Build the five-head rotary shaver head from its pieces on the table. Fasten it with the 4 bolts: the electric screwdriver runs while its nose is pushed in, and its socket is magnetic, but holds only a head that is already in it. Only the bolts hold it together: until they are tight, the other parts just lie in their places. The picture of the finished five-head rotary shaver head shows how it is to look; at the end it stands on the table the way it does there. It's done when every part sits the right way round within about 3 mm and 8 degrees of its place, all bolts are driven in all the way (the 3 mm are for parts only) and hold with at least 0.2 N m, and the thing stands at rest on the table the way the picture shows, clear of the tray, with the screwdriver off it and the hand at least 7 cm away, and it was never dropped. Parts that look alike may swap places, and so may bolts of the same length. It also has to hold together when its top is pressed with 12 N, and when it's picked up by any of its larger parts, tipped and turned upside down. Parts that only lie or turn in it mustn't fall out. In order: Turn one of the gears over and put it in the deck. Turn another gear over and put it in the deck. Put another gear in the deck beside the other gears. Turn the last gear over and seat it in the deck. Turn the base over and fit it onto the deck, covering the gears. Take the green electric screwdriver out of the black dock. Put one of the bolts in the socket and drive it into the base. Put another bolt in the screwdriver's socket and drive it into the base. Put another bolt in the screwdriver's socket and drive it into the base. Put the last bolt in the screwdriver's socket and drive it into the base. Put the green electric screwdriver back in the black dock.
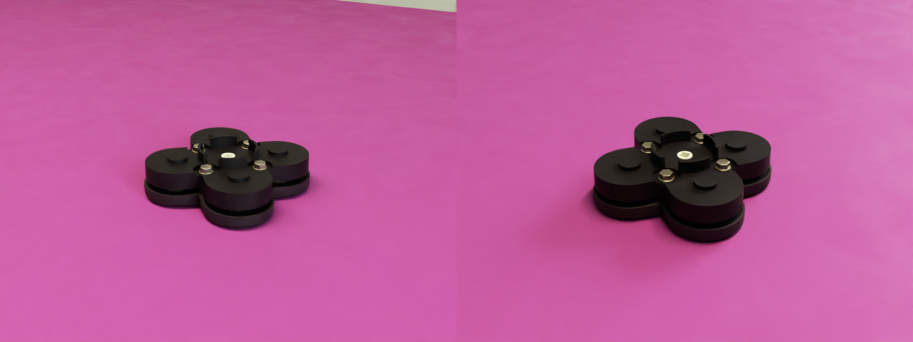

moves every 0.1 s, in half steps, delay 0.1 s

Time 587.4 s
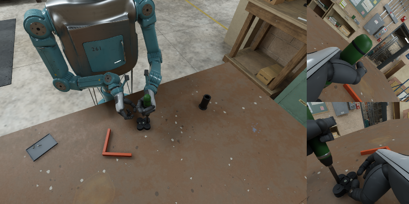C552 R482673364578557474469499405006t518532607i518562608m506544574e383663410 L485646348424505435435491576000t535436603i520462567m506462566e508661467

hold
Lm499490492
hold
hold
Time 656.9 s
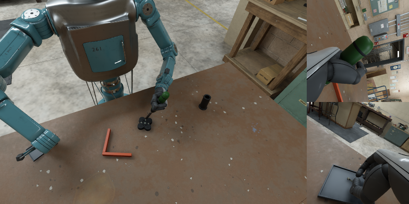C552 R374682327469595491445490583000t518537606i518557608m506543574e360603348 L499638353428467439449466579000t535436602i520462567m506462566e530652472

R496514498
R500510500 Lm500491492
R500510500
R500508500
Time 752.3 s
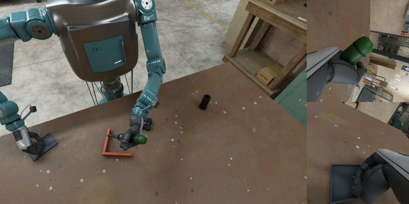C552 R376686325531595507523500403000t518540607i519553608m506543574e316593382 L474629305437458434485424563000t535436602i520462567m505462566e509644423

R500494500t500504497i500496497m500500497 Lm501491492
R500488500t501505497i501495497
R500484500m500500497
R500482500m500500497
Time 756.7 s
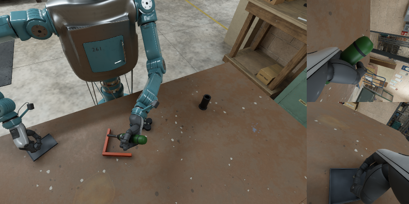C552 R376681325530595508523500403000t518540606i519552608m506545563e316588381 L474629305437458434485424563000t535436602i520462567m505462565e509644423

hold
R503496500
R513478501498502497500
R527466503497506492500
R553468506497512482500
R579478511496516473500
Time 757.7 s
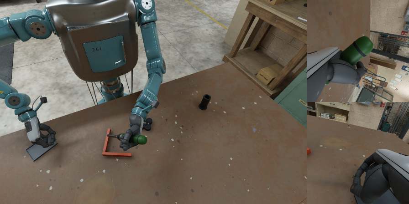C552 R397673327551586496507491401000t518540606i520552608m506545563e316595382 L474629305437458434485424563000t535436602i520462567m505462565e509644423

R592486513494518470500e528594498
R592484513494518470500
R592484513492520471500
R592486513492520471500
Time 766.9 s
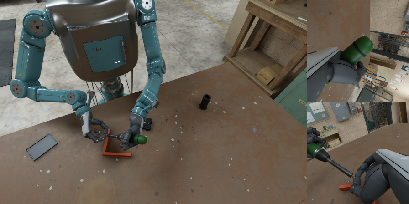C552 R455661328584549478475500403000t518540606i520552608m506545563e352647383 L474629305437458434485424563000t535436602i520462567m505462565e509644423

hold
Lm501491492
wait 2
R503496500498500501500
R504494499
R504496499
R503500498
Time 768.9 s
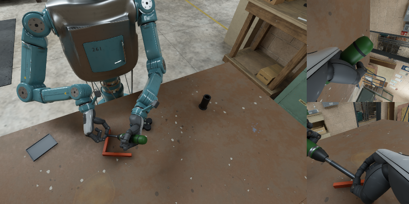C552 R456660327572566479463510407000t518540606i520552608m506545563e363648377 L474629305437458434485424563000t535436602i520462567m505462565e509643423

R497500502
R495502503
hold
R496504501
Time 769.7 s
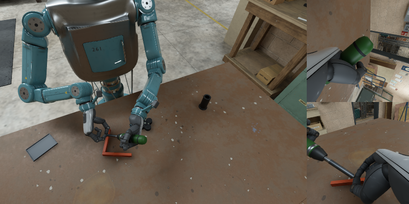C552 R455661328570569479462511408000t518540606i520552608m506545563e363648376 L474629305438458434485424563000t535436602i520462567m505462565e508644423

Re592590641
hold
R490506500501504502500
R494502499
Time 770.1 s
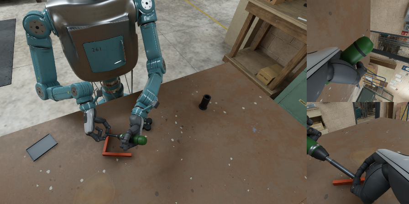C552 R456661328570569480463512408000t518540606i519552608m506545563e374658392 L474629305437459434485423562000t535436602i520462568m505462566e509644423

R497502500500502500500
hold
Lm501491492
R500500500
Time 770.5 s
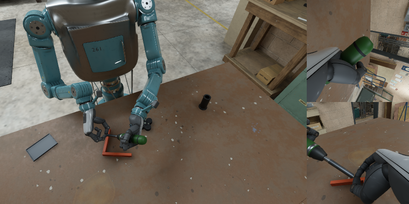C552 R455661328569569479462511408000t518540606i519552608m506545563e375659394 L474629305438458434485423563000t535436602i520462568m505461566e508644423

hold
hold
hold
hold
hold
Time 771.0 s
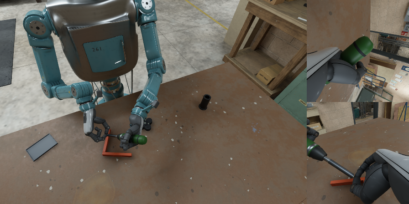C552 R456661328569569479461511408000t518540606i519552608m506545563e375659394 L474629305437458434485424563000t535436602i520462567m506462566e508644423

Lm500491491
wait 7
Lm500491492
hold
hold
Li501492490
hold
hold
hold
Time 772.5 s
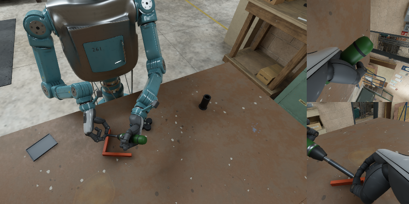C552 R456661328569569479461511408000t518540606i519552608m506545563e375659394 L474629305437458434485424563000t535436602i520462567m505462566e508644423

hold
hold
Li502492491
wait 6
Rt500504498
Rt500502499i500498499 Li501492491
Rt500499500i500501500 Lm501491492
hold
Rt500498500i500502500
R500500500t500497500i500503500
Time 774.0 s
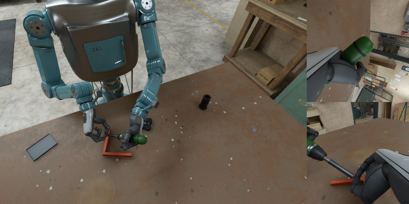C552 R456661328569569479461511408000t518539606i519553608m506545563e375659394 L474629305437458434485424563000t535436602i520462567m506462566e508644423

Rt500494500i499507500m500499505
Rt500496500m500498507 Lm500491492
Rm500498507
Rt499499500m500500506
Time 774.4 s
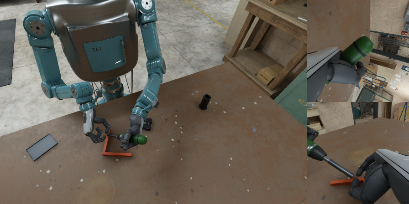C552 R456661328569569479461511408002t518534606i519560608m506543569e375659394 L474629305437458434485424563000t535436602i520462567m506462566e509644423

R498498501i499501500m500501504
R486488505m500501503
R472478512t500499500i500501500
R478480525499500498500
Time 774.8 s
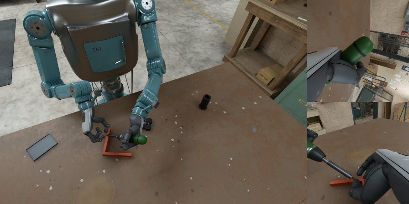C552 R454659328569569479461511408004t517533606i518561608m506543574e375659394 L474629305437458434485424563000t535436602i520462567m505462566e509644423

R498486538496498498500 L500498503500500497500
R522496555492498496500 L504500519495500486500
R539502570490498492500e512514548 L509500540490498475500
R548508579490498492500e513512550 L511500551487498468500
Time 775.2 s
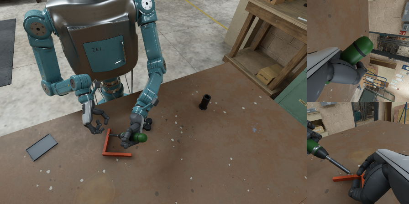C552 R455657338571566477462509408005t518533606i518562608m506543574e373660399 L474629307435461435480427565000t535436602i520462567m505462566e509645424

R548510579488498494500e506506533 L511498554486498466500
R550510575488500494500e507504520 L510498552486498466500
R551510569490498492500e511502509 L508498550486498466500
R549516556491498494500e516502508 L510496549486498466500
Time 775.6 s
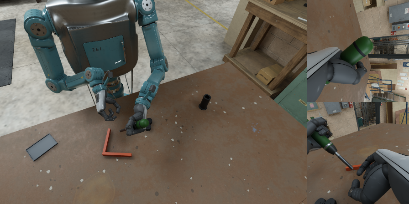C552 R466659354575561472463502407005t518533606i518562608m506543574e375662407 L477629319428471437462441571000t535436602i520462567m505462566e513650434

R544526538494498495500 L508496550486498466500
R539538517 L508496550486498466500
R536544502 L510496552486500466500
R533548491 L510496552486500466500
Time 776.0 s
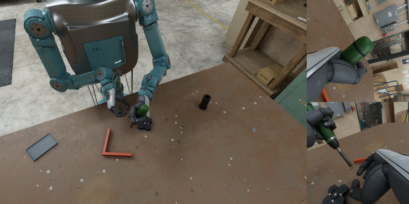C552 R475665361577557471464500407005t518533606i518562608m506543574e379663410 L479629330423483438448461576000t535436602i520462567m505462566e517653443

R531548488e517500493 L508496550486498466500
R519532492 L509498547487498468500
R506512498500500500500 L508502543488498469500
L505514531491500480500e517498532
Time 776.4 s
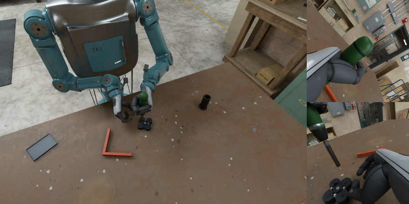C552 R480673359577557471464500407005t518533606i518562608m506543574e382663409 L481630341421496438440483578000t535436602i520462567m505462566e522654453

L500526514
L500536503
L500536500
L500524500
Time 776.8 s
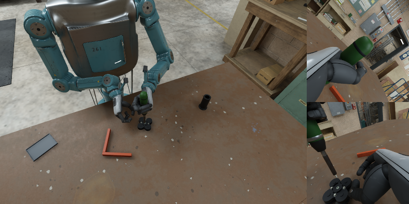C552 R480673359577557471464500407005t518533606i518562608m506543574e382663409 L481636343421498438439489578000t535436602i520462567m505462566e523655459

hold
hold
hold
hold
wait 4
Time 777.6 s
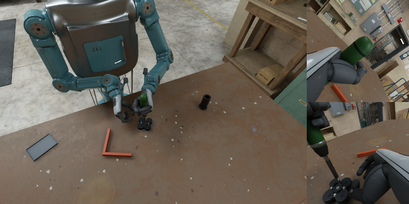C552 R480673359577557471464500407005t518533606i518562608m506543574e382663409 L481638343421498439439489579000t535436602i520462567m505462566e523655459

hold
hold
hold
hold
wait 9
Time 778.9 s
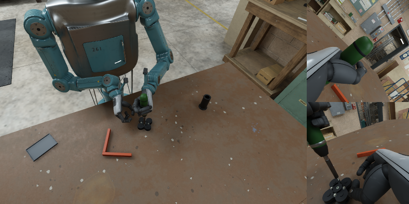C552 R480673359577557471464500407005t518533606i518562608m506543574e382663409 L481638343421498439439489579000t535436602i520462567m505462566e523655459

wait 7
Li502492492
hold
hold
Lm500491493
Li501492491
hold
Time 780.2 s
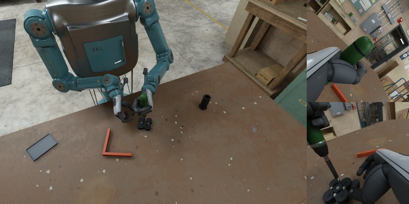C552 R480673359577557471464500407005t518533606i518562608m506543574e382663409 L481638343421498439439489579000t535436602i520462568m505462566e523655459

Lm500491492
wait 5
Lm501491492
hold
L500502500
L499506498
L498510497
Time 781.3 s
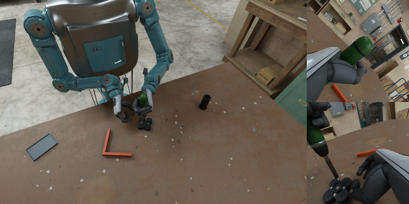C552 R480673359577557471464500407005t518533606i518562608m506543574e382663409 L481638343421498439439489579000t535436602i520462568m506462566e523655459

L499510498
L500508500
L500504500
L500504500m500491491
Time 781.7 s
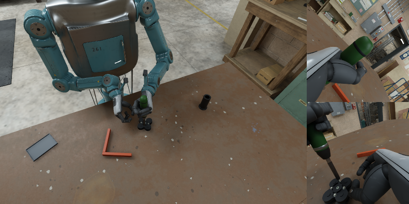C552 R480673359577557471464500407005t518533606i518562608m506543574e382663409 L481640343421498439439489579000t535436602i520462568m506462566e522656460

L500504500
hold
hold
L500500500
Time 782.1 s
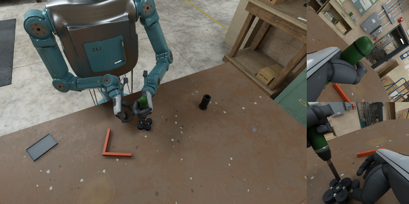C552 R480673359577557471464500407005t518533606i518562608m506543574e382663409 L481641343421498439439489579000t535436602i520462567m505462566e522656460

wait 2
Le478510503
Li501492490
hold
Lm500491492
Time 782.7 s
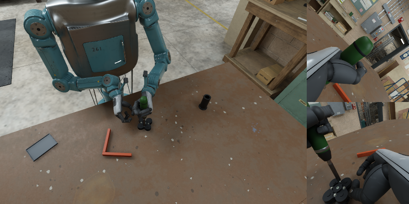C552 R480673359577557471464500407005t518533606i518562608m506543574e382663409 L481641343421498439439489579000t535436602i520462567m505462566e519657460

Li501492491
hold
hold
hold
hold
hold
hold
Li502492491
hold
hold
hold
hold
hold
Li501492491
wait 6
Lm501491493
hold
hold
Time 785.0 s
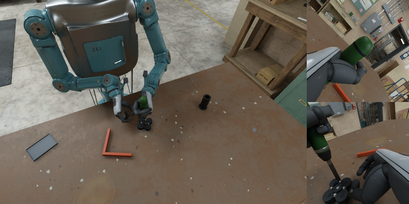C552 R480673359577557471464500407005t518533606i518562608m506543574e382663409 L481641343421498439439489578000t535436602i520462567m505462566e519657460

hold
hold
Lm500491492
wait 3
L500504500
L500508500
L500512500
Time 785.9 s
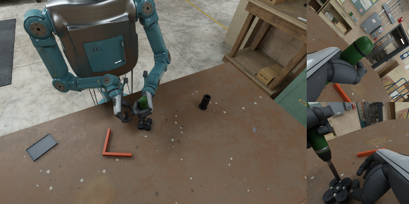C552 R480673359577557471464500407005t518533606i518562608m506543574e382663409 L481642343421498439439489578000t535436602i520462567m505462566e519657460

L500514500
L500516500
L500520500
L500522500
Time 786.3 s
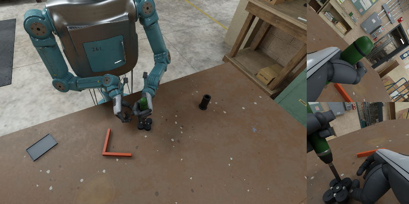C552 R480673359577557471464500407005t518533606i518562608m506543574e382663409 L481643343421498439439489579000t535436602i520462567m506462566e519657461

L501526502
L501530502
L503534500
L502538499
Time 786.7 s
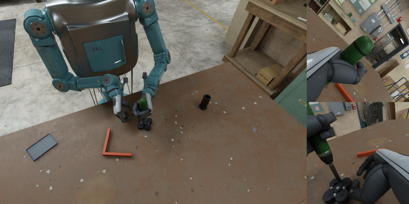C552 R480673359577557471464500407005t518533606i518562608m506543574e382663409 L481644343421499439439491579000t535436602i520462567m506462566e519657461

L503540500
L503540500
hold
L503540500
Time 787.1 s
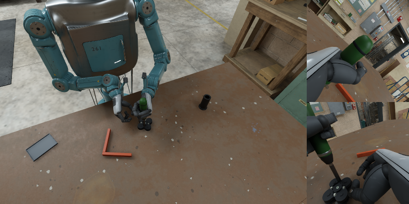C552 R480673359577557471464500407005t518533606i518562608m506543574e382663409 L481644343421501438439491578000t535436602i520462567m506462566e519657460

hold
Lm499491492
L504540502
hold
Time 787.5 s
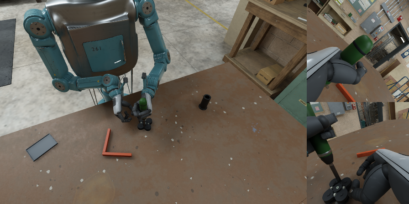C552 R480673359577557471464500407005t518533606i518562608m506543574e382663409 L481645343421501438439491578000t535436602i520462567m506462566e519657460

hold
L504540499
hold
L503542500i500492491
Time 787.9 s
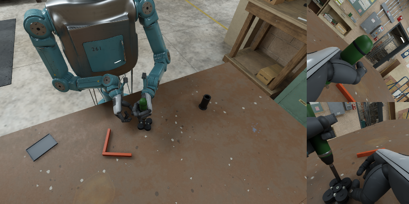C552 R480673359577557471464500407005t518533606i518562608m506543574e382663409 L481645343421501438439491578000t535436602i520462567m506462566e519657460

hold
hold
hold
hold
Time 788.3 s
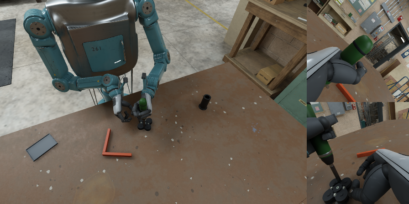C552 R480673359577557471464500407005t518533606i518562608m506543574e382663409 L481645343421502438438491578000t535436602i520462567m506462566e519657460

Lm499491491
hold
hold
hold
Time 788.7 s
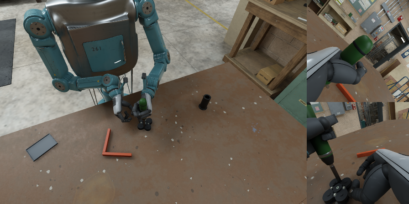C552 R480673359577557471464500407005t518533606i518562608m506543574e382663409 L481645343421501438438491578000t535436602i520462567m505462566e519657460

L506542501
hold
hold
hold
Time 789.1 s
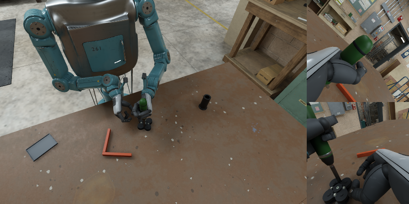C552 R480673359577557471464500407005t518533606i518562608m506543574e382663409 L481645343421501438438491578000t535436602i520462567m505462566e519657460

L504540502500500507500
hold
L503540500m500491492
hold
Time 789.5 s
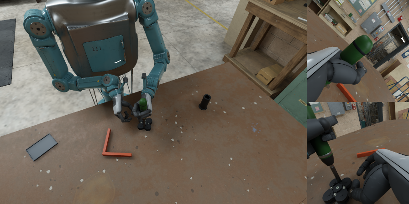C552 R480673359577557471464500407005t518533606i518562608m506543574e382663409 L481645343422501438438491578000t535436602i520462567m505462566e518657461

L503542500
hold
hold
hold
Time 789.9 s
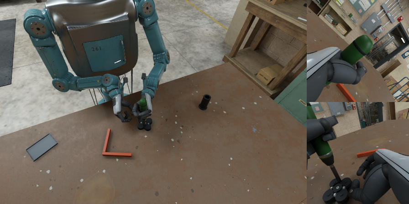C552 R480673359577557471464500407005t518533606i518562608m506543574e382663409 L481645343422502438438492578000t535436602i520462568m506462566e518657461

hold
Lm499491491
Li501493490e438524517
hold
hold
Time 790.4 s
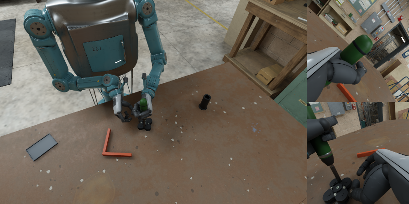C552 R480673359577557471464500407005t518533606i518562608m506543574e382663409 L481645343422502438438491578000t535436602i520462567m506462566e514659461

hold
hold
hold
Lm499490492
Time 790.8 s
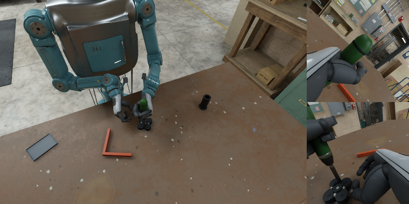C552 R480673359577557471464500407005t518533606i518562608m506543574e382663409 L481645343422502437437491577000t535436602i520462567m506462566e508661462

L500538503
L504534502499504513500i500492491
L514522500501504522500
L528512498501502529500
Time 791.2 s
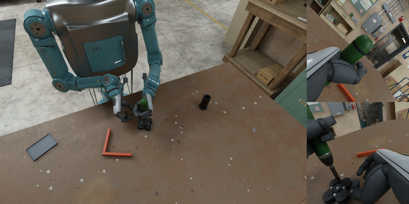C552 R480673359577557471464500407005t518533606i518562608m506543574e382663409 L482645343422500438438489578000t535436602i520462567m505462566e508661462

L538512495503502535500
L541514496502502538500
L544516496502502538500
L541518496504502537500
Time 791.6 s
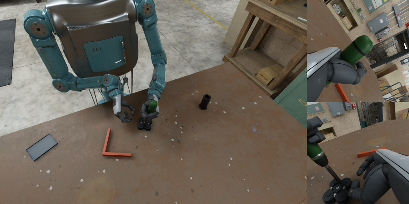C552 R480673359577557471464500407005t518533606i518562608m506543574e382663409 L490643342423485438442473577000t535436602i520462567m505462566e514659461

L538518495503500532500
L527514496502500523500
L512506499
L501500502m500491491
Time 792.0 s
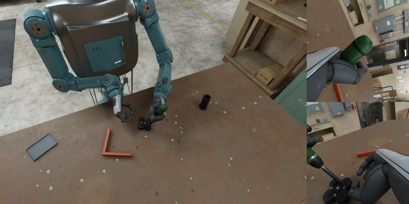C552 R480673359577557471464500407005t518533606i518562608m506543574e382663409 L497643340428472437449461576000t535436602i520462567m505462566e523656461

L500494503498500501500
L501492502
L506490501
L510484500
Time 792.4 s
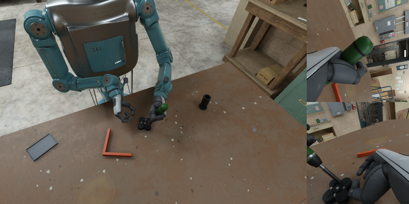C552 R480673359577557471464500407005t518533606i518562608m506543574e382663409 L498642340428471437449460576000t535436602i519462567m505462566e522656461

L512482499m501491492
L509486499
hold
L503498500
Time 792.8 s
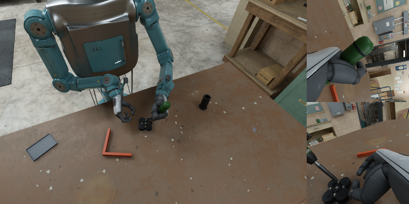C552 R480673359577557471464500407005t518533606i518562608m506543574e382663409 L500638340428471437449461577000t535436602i519462567m505462566e524655461

Li502492490
hold
hold
hold
hold
